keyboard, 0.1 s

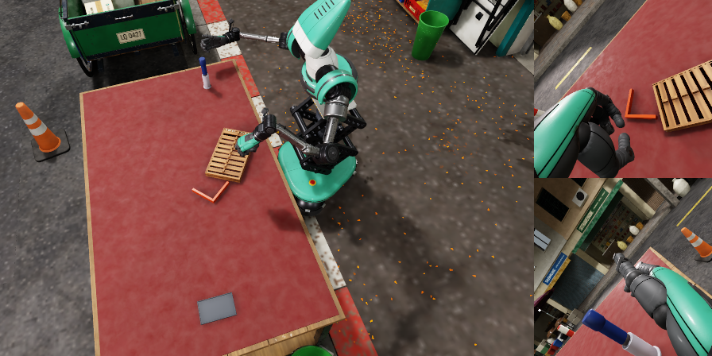R -360 1393 1878, -21 -3 -98, -98 -4 21, 0, tips 65 96 80, 23 80 105, 4 84 111, -13 78 106, -32 69 91. L -112 1317 1038, 0 100 0, 100 0 4, 2, tips 18 -35 106, 19 -59 108, 7 -43 74, -10 -40 66, -21 -39 59. Base. Camera 1579, -1 83 56, 100 2 0

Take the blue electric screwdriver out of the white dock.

R> a6 r1 s10 L> x1
